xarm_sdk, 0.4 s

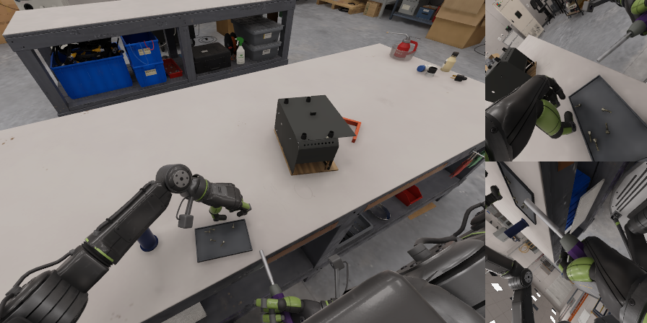R 167 -105 55, 26 88 40, 35 30 -89, 0, tips 35 64 103, 20 39 67, 5 37 67, -9 32 65, -23 34 65. L 408 -159 27, -3 -10 -99, 28 95 -11, 16, tips 17 -25 106, 17 -69 108, 6 -44 74, -10 -41 66, -22 -39 60. Base. Head -26 46. Camera 93 -38 607, 62 -31 -72, -44 -90 0
right.set_servo_cartesian([167.4, -105.3, 54.8, -66.0, -13.0, -22.4])
right.set_gripper_position(0)
right.move_thumb(34.5, 63.9, 103.1)
right.move_index(20.2, 38.8, 66.7)
right.move_middle(5.2, 37.0, 67.4)
right.move_ring(-9.1, 32.1, 64.5)
right.move_little(-22.9, 33.7, 64.5)
left.set_servo_cartesian([408.4, -159.1, 27.0, -173.8, -0.1, 163.6])
left.set_gripper_position(140)
left.move_thumb(17.2, -25.5, 106.4)
left.move_index(17.0, -68.9, 107.8)
left.move_middle(5.8, -43.6, 74.4)
left.move_ring(-10.0, -40.6, 65.8)
left.move_little(-21.7, -39.5, 59.6)
base.move(0.0, 0.0, 0.0)
head.move(-26.3, 45.9)

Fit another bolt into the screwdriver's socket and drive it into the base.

right.set_servo_cartesian([167.4, -105.1, 55.1, -66.2, -13.1, -22.4])
right.move_thumb(34.2, 65.0, 102.3)
right.move_index(20.9, 45.9, 57.7)
right.move_middle(5.1, 45.1, 56.9)
right.move_ring(-11.1, 42.0, 51.5)
right.move_little(-21.8, 38.7, 45.0)
left.set_servo_cartesian([405.9, -155.9, 22.8, -173.8, 0.3, 164.7])
left.set_gripper_position(138)
left.move_thumb(17.1, -25.6, 106.6)
left.move_index(17.0, -68.7, 107.7)
left.move_middle(5.8, -43.6, 74.2)
left.move_ring(-10.0, -40.5, 66.0)
left.move_little(-21.6, -39.5, 59.6)
head.move(-26.1, 46.0)
